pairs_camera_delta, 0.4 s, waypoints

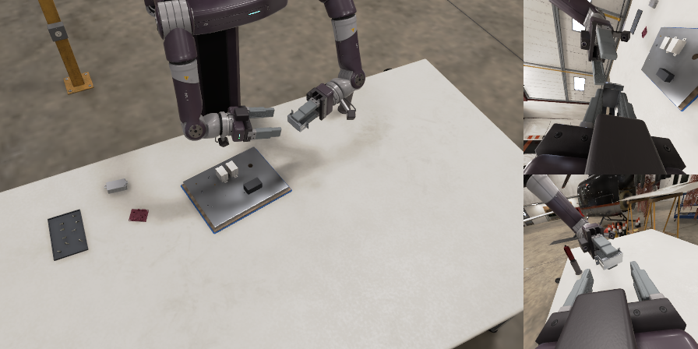R 32 -148 1288, 96 -8 26, 23 76 -60, 69. L 103 -153 1310, -75 61 -27, 9 49 87, 29. Base. Camera 1193, 2 -61 -79

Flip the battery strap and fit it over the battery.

R: position x=-15 y=-36 z=+17 rotation rx=+3.7 ry=-1.1 rz=-13.2 | L: position x=-45 y=-47 z=+11 rotation rx=-7.0 ry=+4.8 rz=+16.8 grip=-29
